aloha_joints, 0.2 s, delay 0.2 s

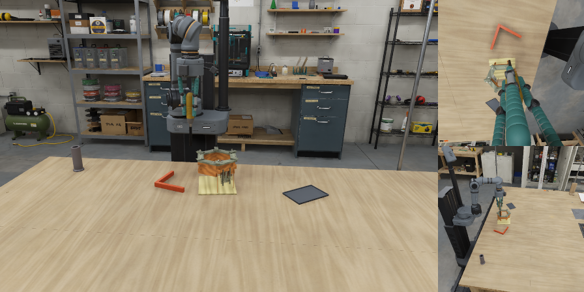R joints 3 -25 -2 98 -33 102 32, 456 85 300, 0 -2 -100, -66 -75 1, 30. Torso joints 679. Base. Camera 1675 315 595, -94 -9 -33, -10 100 0
[0.050, -0.442, -0.042, 1.717, -0.573, 1.777, 0.562, 0.23, 0.679, 0.000, 0.000, 0.000]

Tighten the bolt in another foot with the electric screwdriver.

[0.050, -0.443, -0.044, 1.716, -0.574, 1.779, 0.562, 0.16, 0.679, 0.000, 0.000, 0.000]
